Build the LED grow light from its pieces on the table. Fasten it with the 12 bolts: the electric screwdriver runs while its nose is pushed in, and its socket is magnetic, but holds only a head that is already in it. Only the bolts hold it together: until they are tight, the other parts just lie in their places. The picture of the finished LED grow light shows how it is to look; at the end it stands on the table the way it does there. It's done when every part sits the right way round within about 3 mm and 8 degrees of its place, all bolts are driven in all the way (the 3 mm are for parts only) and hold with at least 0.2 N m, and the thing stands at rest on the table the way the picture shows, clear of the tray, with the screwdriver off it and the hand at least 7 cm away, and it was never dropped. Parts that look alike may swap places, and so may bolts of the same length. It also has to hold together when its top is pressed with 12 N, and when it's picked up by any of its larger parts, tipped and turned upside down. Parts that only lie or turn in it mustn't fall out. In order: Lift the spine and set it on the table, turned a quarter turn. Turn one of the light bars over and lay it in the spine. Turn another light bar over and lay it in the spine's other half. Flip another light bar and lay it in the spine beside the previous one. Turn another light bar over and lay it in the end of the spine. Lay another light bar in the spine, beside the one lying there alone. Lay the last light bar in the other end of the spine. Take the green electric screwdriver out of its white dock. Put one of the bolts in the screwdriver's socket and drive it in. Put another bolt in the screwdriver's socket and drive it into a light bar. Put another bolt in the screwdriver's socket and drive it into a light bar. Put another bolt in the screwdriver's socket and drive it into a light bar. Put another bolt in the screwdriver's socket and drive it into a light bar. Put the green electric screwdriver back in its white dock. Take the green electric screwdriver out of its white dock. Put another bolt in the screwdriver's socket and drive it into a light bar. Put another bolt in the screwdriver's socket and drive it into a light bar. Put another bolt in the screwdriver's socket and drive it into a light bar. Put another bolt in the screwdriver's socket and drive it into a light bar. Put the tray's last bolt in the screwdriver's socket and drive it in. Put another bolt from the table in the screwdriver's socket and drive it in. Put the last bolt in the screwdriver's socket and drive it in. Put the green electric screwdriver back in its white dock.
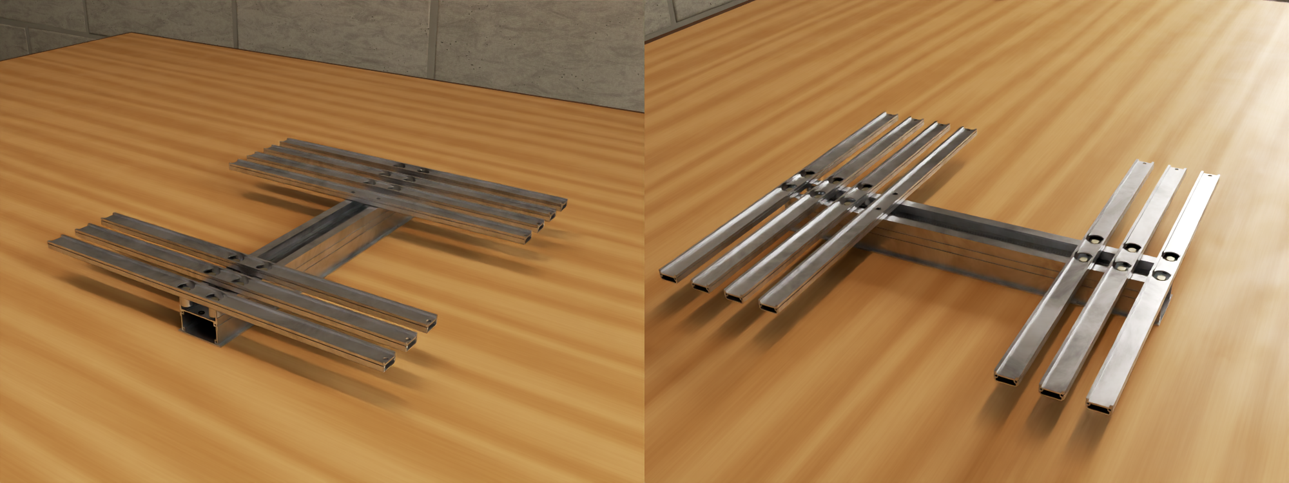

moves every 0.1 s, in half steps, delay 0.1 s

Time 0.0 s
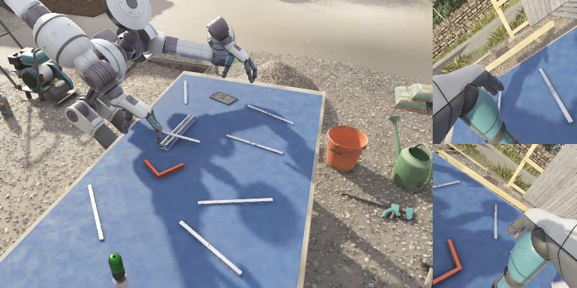C536 R438671502500600500595500470119t521487652i530630654m506630655e327562558 L533672629500600500405500530119t521514652i530370654m506370654e513684730

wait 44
R500496500 L500496500
R500486500e498488501 L500486500
R498474501e497476500 L498472501
R498462501e497462500 L498460501
R498454501e498456501 L498454501
R500446500e498446501 L500444500499500498500e491454494
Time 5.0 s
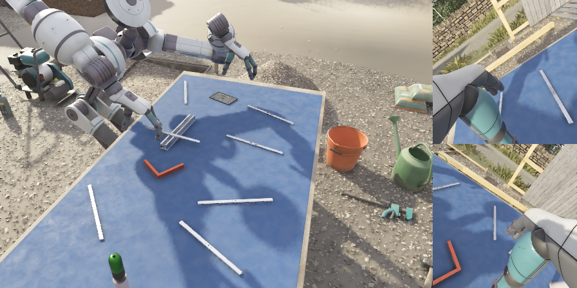C536 R438664503501600500595500470119t521487652i530630654m506630655e326556559 L532664629500600500405500530119t521514652i530370654m506370654e512676730

R500438500e498438501 L500438500e490450492
R500430500499500498500e497430500 L500430500e488440494
R500424500e497422495 L500426500e487430495
R500422500e496414488 L500420500e482426495
R500420500e499404484 L499420498e479424495
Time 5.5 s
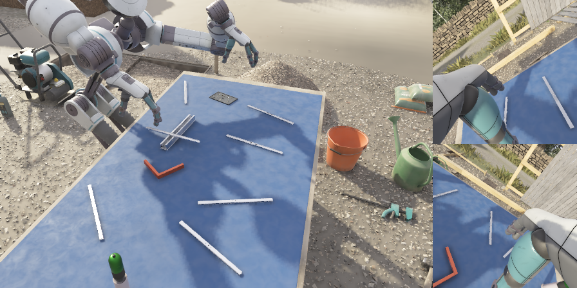C536 R438648503501600500595499470119t521487652i530630654m506630655e325543561 L532648629501600500405501530119t521514652i530370654m506370654e511661729

R497420500e502392482 L499420498e475424496
R498422501e506378481 L499422498e469428495
R497426502e512368479 L498426501e462434495
R497432502e517360476 L498432501e457442494
R497442502e522356475 L501444502e452450494
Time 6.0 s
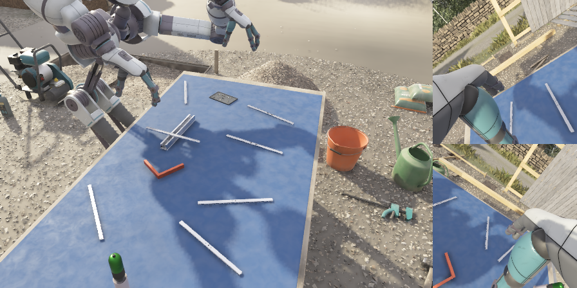C536 R438627502500600500596500470119t521487652i530630654m506630655e323531562 L532626629501600499405501530119t521514652i530370654m506370654e510643727

R498454501e528356473 L503454500e447460493
R498466501e529362472 L502468499e445474492
R498478501e532374473 L502482499e445484492
R498490501499502498500e532394473 L502498499e449496494
R498500501e528416473 L502504499501500502500e456500496
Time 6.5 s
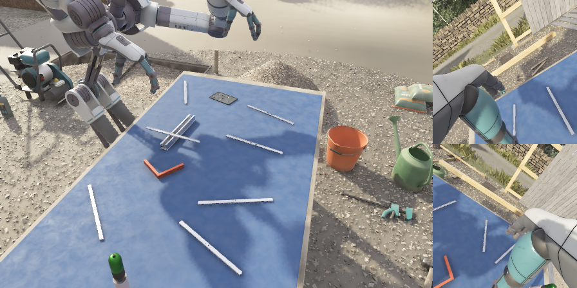C536 R438619502500600500595500470119t521487652i530630654m506630655e325517561 L532619629501600499405501530119t521514652i530370654m506370654e506638725

Re518438477 Le464498498
Re509462482
hold
hold
hold
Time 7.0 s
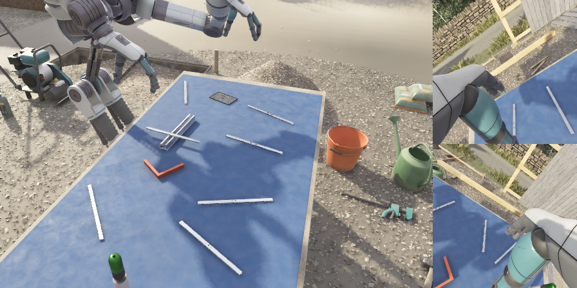C536 R438620502500600500595500470119t521487652i530630654m506630655e328509558 L532621629499600500405500530119t521514652i530370654m506370654e502638726

L500494500
hold
E499499
E487486
E468466
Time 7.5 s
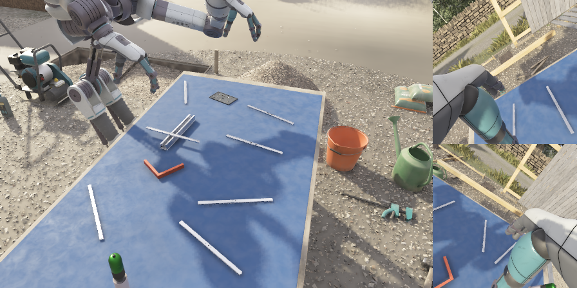C536 R438620502500600500595500470119t521487652i530630654m506630655e328509558 L533620629500600500405500530119t521514652i530370654m506370654e502638726

E453449
E456452
hold
hold
hold
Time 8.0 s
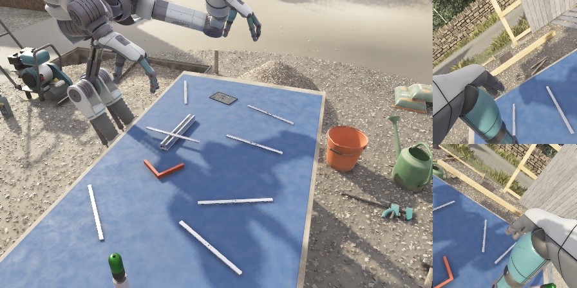C536 R438620502501600500595499470119t521487652i530630654m506630655e328509558 L532620629500600500405500530119t521514652i530370654m506370654e502637726

hold
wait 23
E501500
E514500
E541500
E577500
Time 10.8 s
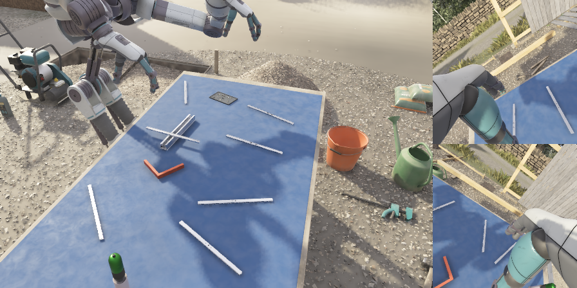C536 R438620502501600500595499470119t521487652i530630654m506630655e328509558 L532620629500600500405500530119t521514652i530370654m506370654e502637726

E610500
E634500
E644500
E638500
E618500
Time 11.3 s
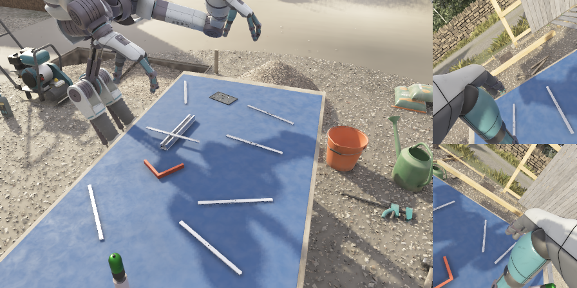C536 R438620502501600500595499470119t521487652i530630654m506630655e328509558 L532620629500600500405500530119t521514652i530370654m506370654e502637726

E585500
hold
hold
hold
hold
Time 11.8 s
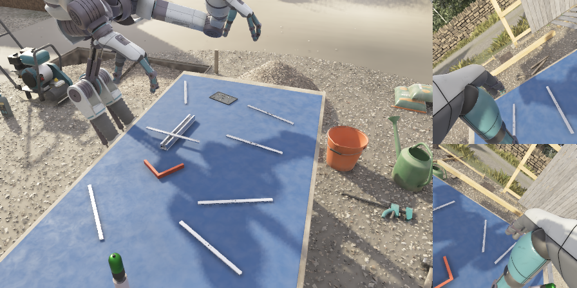C536 R438620502501600500595499470119t521487652i530630654m506630655e328509558 L532620629500600500405500530119t521514652i530370654m506370654e502637726

hold
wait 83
B493499500
B479497500
L496498501 B462495500
L485490503500500498500 B449493500
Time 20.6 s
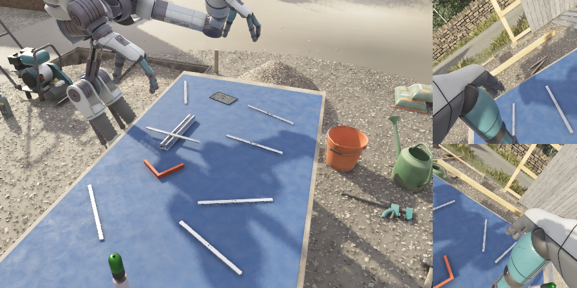C536 R435621503500600500595500470119t521487652i530630654m506630655e321509560 L530621629499600500405499530119t521513652i530370654m506370654e495637727

B442492500
B441492500
B446492500
B457494500
B472496500
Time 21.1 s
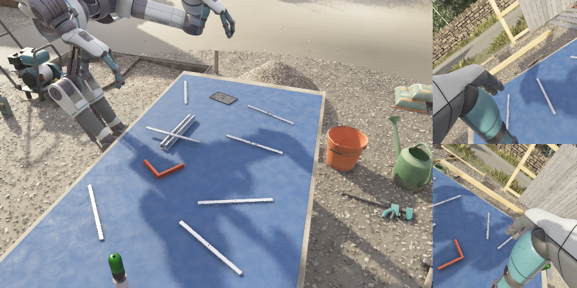C536 R402619509501600500595499470119t521486652i530630654m506630655e293509564 L497619635501600500405501530119t521514652i530370654m506370654e467637732

hold
hold
hold
hold
hold
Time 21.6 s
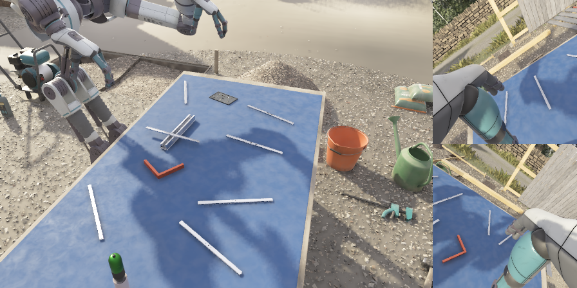C536 R402620509500600500595500470119t521487652i530630654m506630655e291509565 L497621635500600500405500530119t521514652i530370654m506370654e465637732

hold
hold
hold
hold
hold
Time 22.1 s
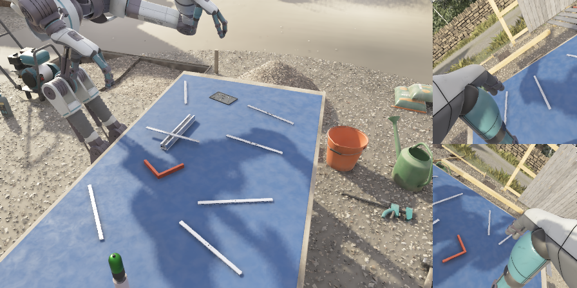C536 R400620509501600500595499469119t521487652i530630654m506630655e290509565 L495620635500600500405500530119t521514652i530370654m506370654e465637732

hold
hold
hold
hold
hold
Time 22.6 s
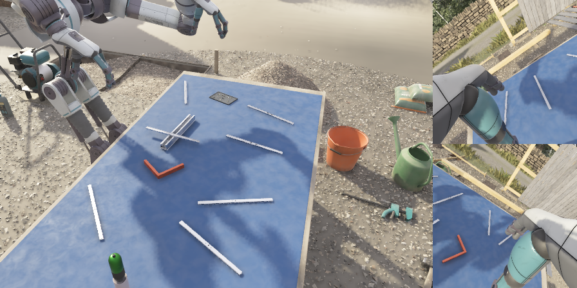C536 R400620509501600500595499469119t521487652i530630654m506630655e290509565 L495620635500600500405500530119t521514652i530370654m506370654e465637732

hold
hold
hold
hold
hold
